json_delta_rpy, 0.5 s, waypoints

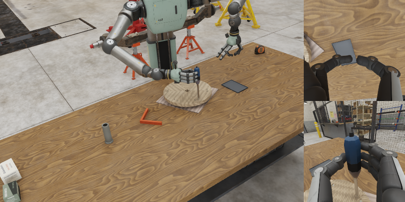R 664 -17 972, 50 87 1, 87 -50 1, 24, tips 0 -23 145, 23 19 146, 0 19 146, -23 19 146. L 465 330 933, 0 0 -100, 0 100 0, 7, tips 0 13 129, 23 -102 129, 0 -11 130, -23 -102 129. Base. Camera 2112 -591 1801, -83 17 -53, 27 96 -11

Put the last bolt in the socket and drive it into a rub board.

{"right": {"position": {"x": -1.5, "y": -1.2, "z": -5.3}, "grip": 0.08, "thumb": {"thumb_x": 0.0, "thumb_y": 31.0, "thumb_z": -14.5}, "index": {"index_x": 0.0, "index_y": -16.7, "index_z": -6.0}, "middle": {"middle_x": 0.0, "middle_y": -18.7, "middle_z": -7.7}, "ring": {"ring_x": 0.0, "ring_y": -19.6, "ring_z": -7.7}}, "left": {"position": {"x": -0.4, "y": 0.0, "z": 0.2}, "grip": 0.06, "thumb": {"thumb_x": 0.0, "thumb_y": 0.7, "thumb_z": 0.3}, "index": {"index_x": 0.0, "index_y": -0.2, "index_z": -0.2}, "middle": {"middle_x": 0.0, "middle_y": -0.1, "middle_z": -0.1}, "ring": {"ring_x": 0.0, "ring_y": -0.3, "ring_z": -0.2}}, "base": {"forward": 0.1, "left": -0.1, "turn_left": 0.0}}
